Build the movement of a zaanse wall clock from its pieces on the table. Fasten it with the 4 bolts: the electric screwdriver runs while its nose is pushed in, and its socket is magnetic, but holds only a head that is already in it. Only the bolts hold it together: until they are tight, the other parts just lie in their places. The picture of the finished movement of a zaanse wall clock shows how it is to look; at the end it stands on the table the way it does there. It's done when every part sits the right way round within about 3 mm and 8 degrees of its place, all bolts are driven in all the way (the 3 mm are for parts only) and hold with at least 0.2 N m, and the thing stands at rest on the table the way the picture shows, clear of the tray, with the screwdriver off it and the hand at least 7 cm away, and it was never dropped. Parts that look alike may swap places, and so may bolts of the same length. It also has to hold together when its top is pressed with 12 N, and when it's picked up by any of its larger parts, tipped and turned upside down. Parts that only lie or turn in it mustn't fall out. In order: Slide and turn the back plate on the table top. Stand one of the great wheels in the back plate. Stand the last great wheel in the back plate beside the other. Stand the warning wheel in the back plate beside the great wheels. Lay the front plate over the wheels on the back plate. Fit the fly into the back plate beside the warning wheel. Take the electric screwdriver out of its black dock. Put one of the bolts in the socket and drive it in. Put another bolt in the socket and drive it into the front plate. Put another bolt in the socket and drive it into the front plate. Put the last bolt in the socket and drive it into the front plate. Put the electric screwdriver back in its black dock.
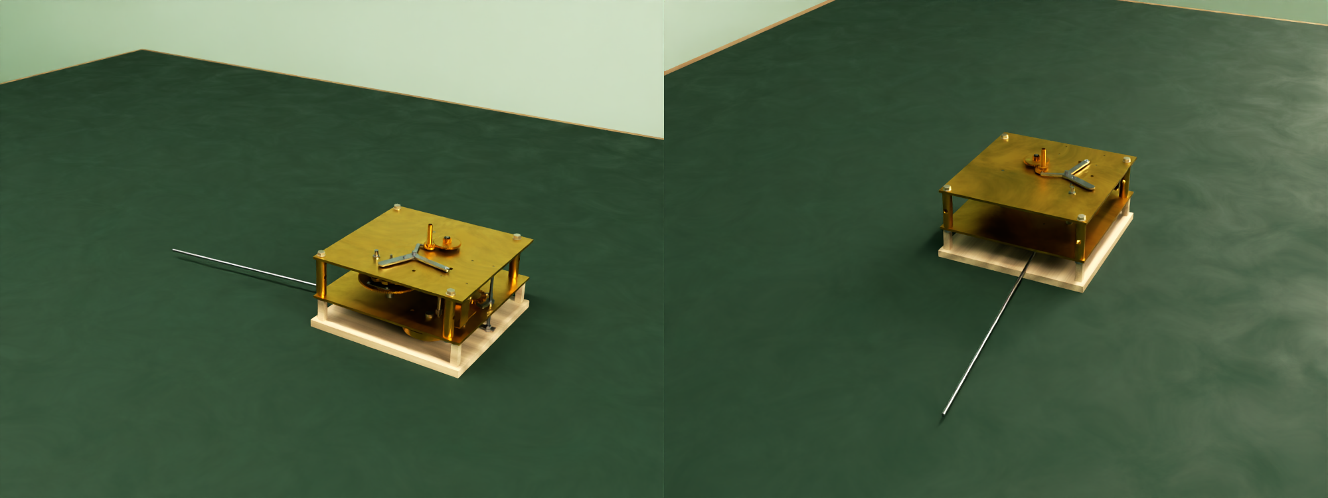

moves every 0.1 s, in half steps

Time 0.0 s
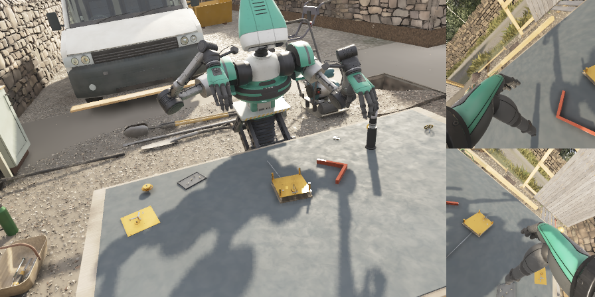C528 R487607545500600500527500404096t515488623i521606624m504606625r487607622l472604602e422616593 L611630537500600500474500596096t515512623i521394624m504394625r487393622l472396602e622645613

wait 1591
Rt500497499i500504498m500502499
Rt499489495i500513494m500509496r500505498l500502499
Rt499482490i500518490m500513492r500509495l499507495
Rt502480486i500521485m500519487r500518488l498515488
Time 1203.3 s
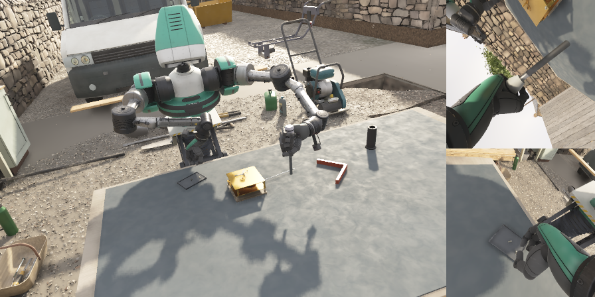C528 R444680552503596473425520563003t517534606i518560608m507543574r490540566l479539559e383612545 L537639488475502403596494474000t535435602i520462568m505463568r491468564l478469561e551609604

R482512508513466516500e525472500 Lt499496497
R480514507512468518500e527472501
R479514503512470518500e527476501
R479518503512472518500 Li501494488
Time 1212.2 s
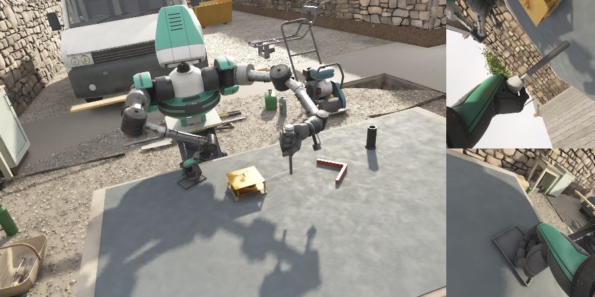C528 R436700552491599487409497542000t518540605i519553607m506543570r490540562l479540556e392616546 L537639488475502403596494474000t535435602i520462568m505463568r491468564l478469561e551609604

Rm500500497r500500497l500500498
Rm500500497r500501497l500500498
Rt500504498m500500497r500501497l500500498
Rm500500497l500501498 Li501494488
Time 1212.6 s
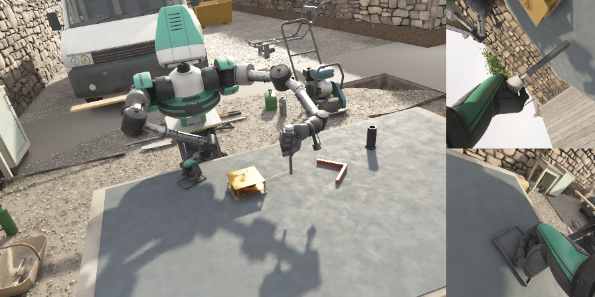C528 R436700552491599487409497542000t518540605i519553607m506544566r490541558l479540553e392616546 L537639488475502403596494474000t535435602i520462568m505463568r491468564l478469561e551609604

Rr500501498
Rm500501498l500501499 Lm500493489
Rr500501499l500501499
Rm500501499r499501499
R500498500
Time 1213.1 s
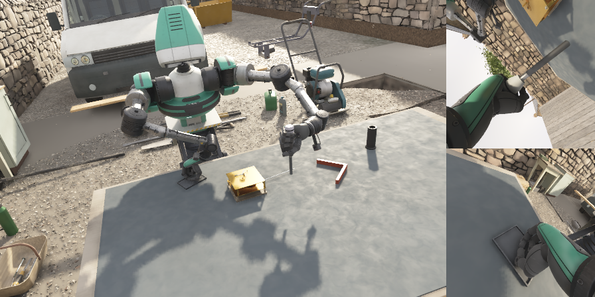C528 R436700552491599487409497542000t518540605i519553607m506545563r490542556l478542551e392616546 L537639488475502403596494474000t535435602i520462568m505463568r491468564l478469561e551609604

R500494500
R500488502
R501480502 Lt499495497
R503480503 Li502494488
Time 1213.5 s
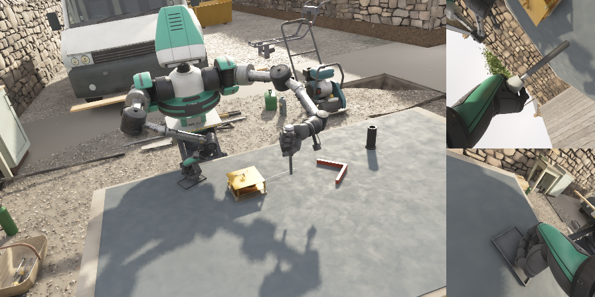C528 R436698552491599487409497542000t518540605i519553607m506545563r489543556l478542551e391615546 L537639488474502403596494474000t535435602i520462568m505463568r491468564l478469561e551609604

R501484502
R499490504
R500494502
Lm501493489
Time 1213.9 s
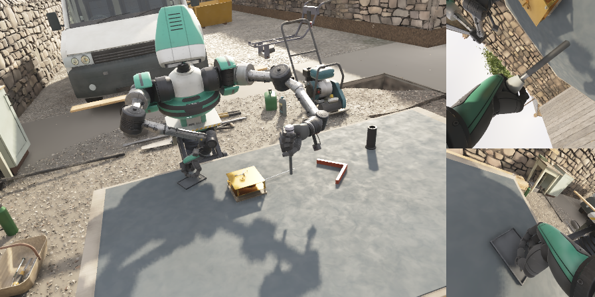C528 R436695552491599487409497542000t518540605i519553607m506545563r489543556l478542551e391614545 L537639488475502403596494474000t535435602i520462568m505463568r491468564l478469561e551609604

hold
Rt501504498 Li501494488
hold
Lm500493489
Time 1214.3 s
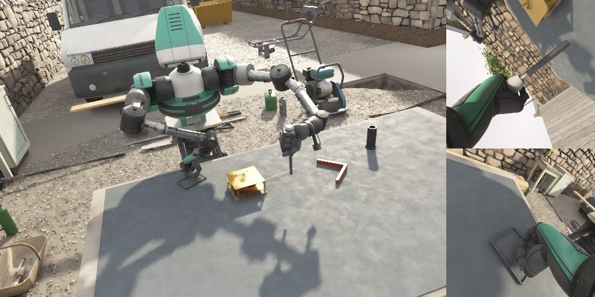C528 R436695552491599487409497542000t518540605i519553607m506545563r489543556l478542551e391614545 L537639488475502403596494474000t535435602i520462568m506463568r491468564l478469561e551609604

hold
hold
hold
Lm499493489l500489487
hold
Li500494488
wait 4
R500496502 Lt499496497
R500488500 Ll499490487
R500480500500502498500 Li501494488
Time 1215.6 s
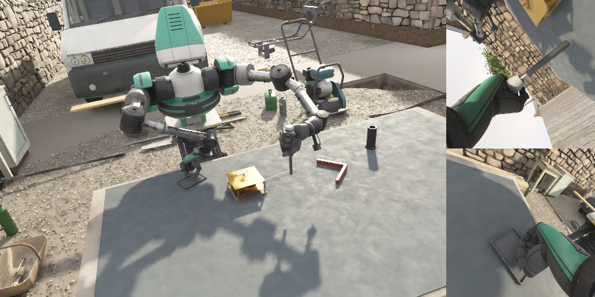C528 R436694552491599487409497542000t518540605i519553607m506545563r489543556l478542551e391614545 L537639488475502403596494474000t535434601i520462568m505463568r491468564l478469561e551609604

R501472496501506494500
R502468492501510490500
R503464486500514485500 Lm500493489
R506464485501518480500t501505498
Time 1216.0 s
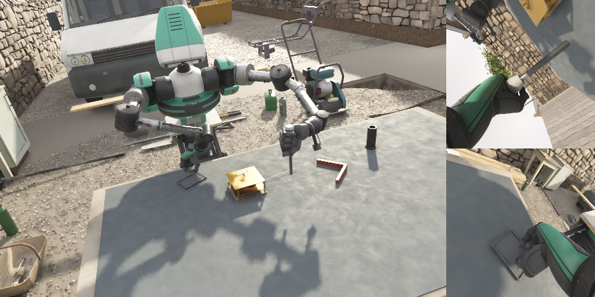C528 R437688550498599488413504549000t518540605i519553607m506545563r489543556l478542551e386611545 L537639488474502403596494474000t535434601i520462568m505463568r491468564l478469561e551609604

R505466481502524476500e452482502
R505472481503528474500 Lt499496498
R507474479503528472500
R507474479501526471500
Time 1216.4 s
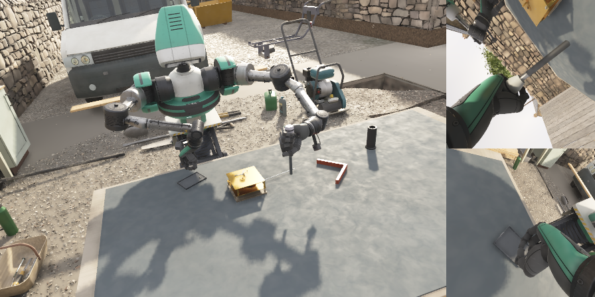C528 R439682546514598489426518565000t518541606i519553607m506545563r489543556l478542551e376608546 L537639488474502403596494474000t535435602i520462568m505463568r491468564l478469561e551609604

R507474479501526471500
R507476481501528471500
R509478482503528472500 Li502494488
R509478482503528472500
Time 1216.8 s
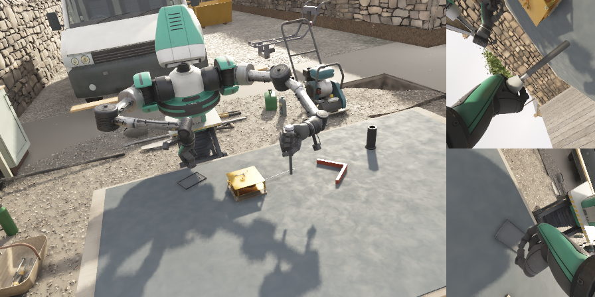C528 R442677542531594485445530578000t518541606i519553607m506545563r489543556l478542551e366609548 L537639488474502403596494474000t535435602i520462568m505463568r491468564l478469561e551609604

R507478479501528471500e453500515
R507478479501526471500
R509476480501526471500
R509474480503526470500 Lm501493489
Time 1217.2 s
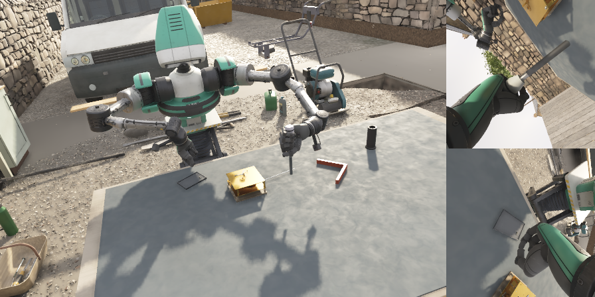C528 R444672537546586479468538587000t518541606i519553607m506545563r489543556l478542551e356609551 L537639488475502403596494474000t535435602i520462568m505463568r491468564l478469561e551609604

R509476480502528469500
R509478480501528471500 Li501494489
R511480482501528471500
R511484482501526471500 Lm500493489
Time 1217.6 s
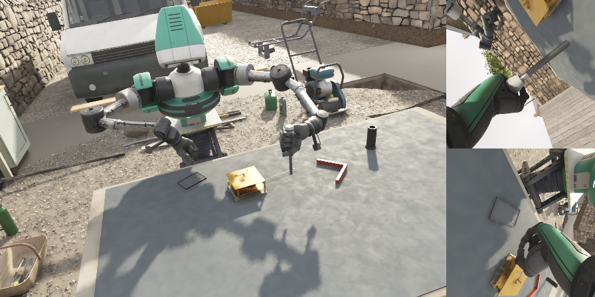C528 R447667533557576470494541591000t518541606i519553607m506545563r489543556l478542551e348612555 L537639488474502403596494474000t535435602i520462568m506463568r491468564l478469561e551609604

R511488480501526471500e468508521
R513492481503526472500 L498498501
R514496479502528469500 L489496501500502500500t498496497l500489487
R514500477502528469500 L479496503500504500500i500494488m499493489
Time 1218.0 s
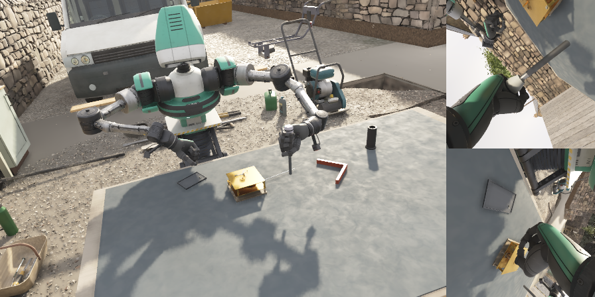C528 R450666528565564459520538590000t518541606i519553607m506545563r489543556l478542551e343614559 L536638488474502404596494474000t535435602i520462568m506463568r491468564l478469561e551609604

R514502477501528471500 L462492505502506499500
R514502479501526471500 L445488507502510499500
R512502478501526471500 L426484508502514500500
R512502476501526471500 L413484509500516500500t499496498
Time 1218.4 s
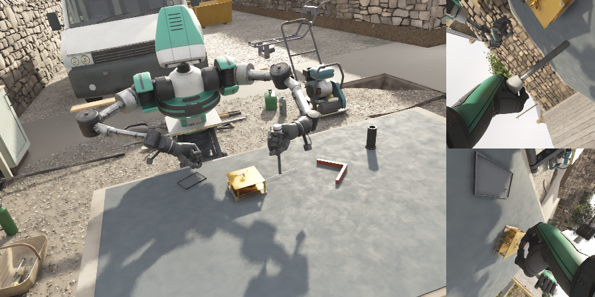C528 R453666522567552447543530585000t518541606i519553607m506545563r489543556l478542551e339618562 L523637489467502406594494467000t535434601i520462568m505463568r491468564l478469561e551607604

R512502476501528471500 L404484511500516500500e493482494
R514502477501528471500 L402484512500518500500
R514500479501528471500 L402482512502518500500i501494488l499490487
R516504479501526471500i500496499 L402486512502518499500
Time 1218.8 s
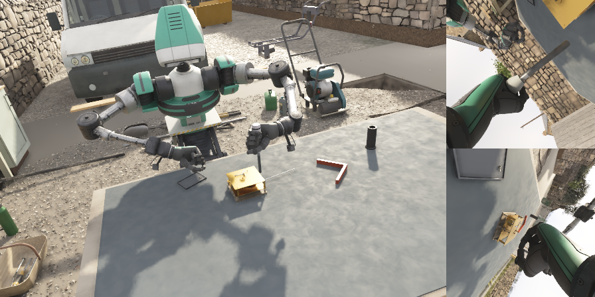C528 R456666517564540435564519575000t518541606i519553607m506545563r489543556l478542551e337622565 L503634491456502410589494456000t535435602i520462568m505463568r491468564l478469561e549605602

R518502480501526471500 L401482510500518498500e483484479
R518502478501526473500t501505497 L400480512500520498500
R519502476500524475500 L402482510502518500500m500493489
R521500472499520479500 L402480510502518500500e470486472
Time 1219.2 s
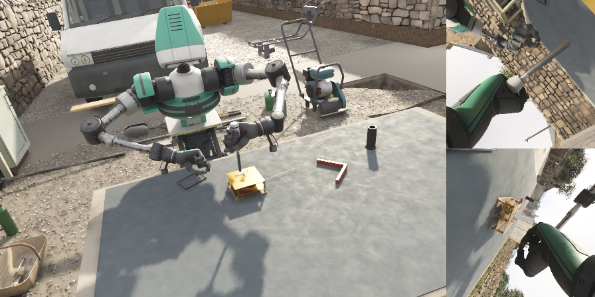C528 R460666511558529424578505562000t518541606i519553608m506545563r489543556l478542551e338628565 L482630493445502417583494445000t535435602i520462568m505463568r491468564l478469561e545602598

R521504474500514485500 L400482512502518500500
R519504476500508492500 L402480510500518500500
R513504481499504496500i501497498 L409484510500516500500
R507502487 L419488508500514498500i502494488e466490473
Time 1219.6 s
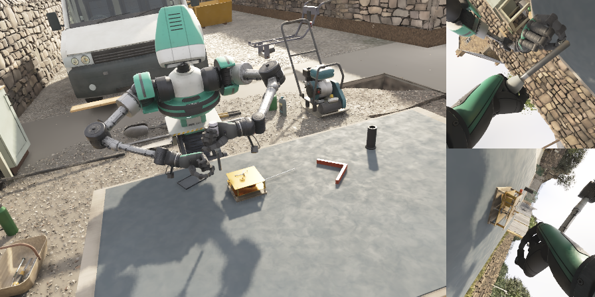C528 R463667507556526421582500558000t518541606i519553608m506545563r489543556l478542551e342634564 L462627495435502424576494435000t535435602i520462568m505463568r491468564l478469561e539601592

R503500495 L436494509500512498500
L453502507500510498500
L470508503
L483510502
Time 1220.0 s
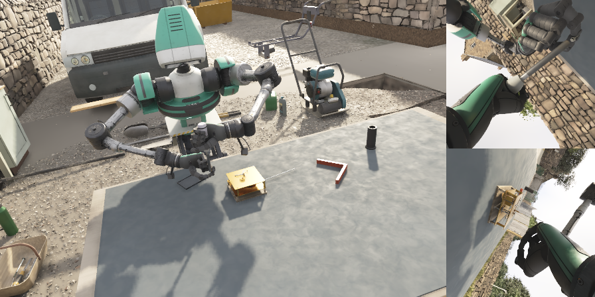C528 R463667506556526421582500558000t518541606i520553607m506545563r489543556l478542551e343635564 L453628496431503428572493431000t535435602i520462568m505463568r491468564l478469561e534601588

L494508500
L500504500
Lm501493489
L500500502i501494488
hold
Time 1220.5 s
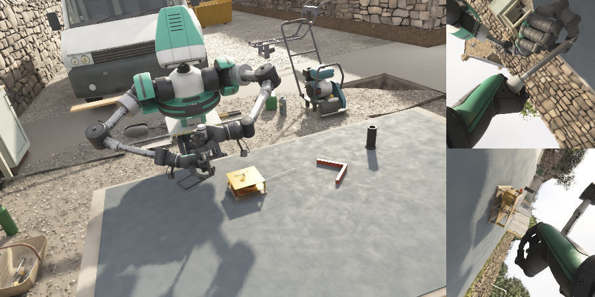C528 R463667506556526421582500558000t518541606i520553607m506545563r489543556l478542551e343635564 L453629496431503428572493431000t535435602i520462568m506463568r491468564l478469561e533602587

hold
Lm500493489
hold
Rt501504497i500498499 Ll500489487
Rt501503498i500499500m500500501r500500501
Rt501502498m500500502l501499501
